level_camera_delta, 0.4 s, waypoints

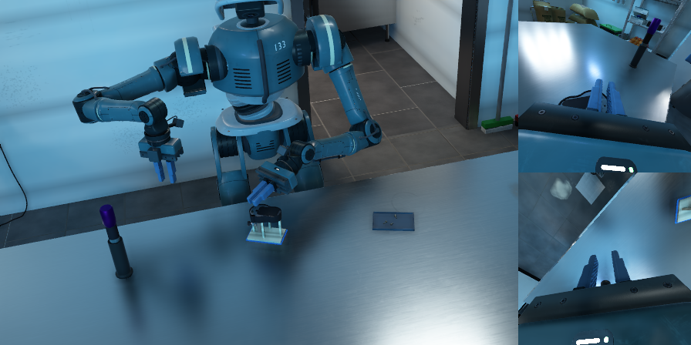R -359 958 1509, 0 100 0, 93 0 -36, 26. L -119 1012 1440, -68 25 -69, -71 -1 70, 10. Base. Camera 1130, -6 54 84, 99 10 0

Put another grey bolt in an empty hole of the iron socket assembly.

R500500500500500498500 L550465519496508476500 B500500500
